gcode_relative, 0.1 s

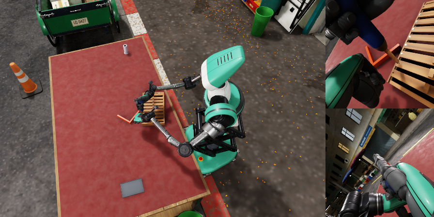R 575 69 233, -22 97 10, 97 21 7, 0, tips 67 94 80, 22 44 81, 5 38 77, -12 36 71, -29 43 74. L 596 78 63, 0 -1 -100, -84 54 0, 0, tips 21 -44 80, 17 -47 124, 6 -43 74, -9 -40 66, -23 -39 60. Base. Camera 374 983 1579, 3 -56 -83, -100 -3 -2

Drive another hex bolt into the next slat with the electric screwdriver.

T1 G91 G1 X2.0 Y0.3 Z0.1
